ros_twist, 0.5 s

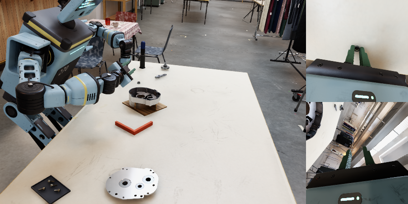R 491 -94 1024, 20 98 7, -69 9 72, 35. L 312 453 779, 0 0 -100, 0 -100 0, 16. Base. Camera 817 -1297 1446, -15 89 -44, 98 19 5

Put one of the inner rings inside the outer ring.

right_twist: {linear: {x: -0.071, y: 0.027, z: -0.049}, angular: {x: -0.11, y: -0.02, z: 0.34}}
right_gripper: {position: 0.035}
left_twist: {linear: {x: 0.000, y: 0.000, z: 0.000}, angular: {x: 0.00, y: 0.00, z: 0.00}}
left_gripper: {position: 0.000}
cmd_vel: {linear: {x: 0.000, y: 0.000}, angular: {z: 0.000}}
